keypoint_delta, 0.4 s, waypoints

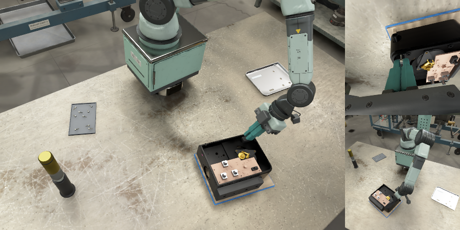R 329 740 486, -44 89 -12, 27 0 -96, 6. Camera 829, 6 80 60, 100 -8 0

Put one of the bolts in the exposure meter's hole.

R500503500502500494499500505
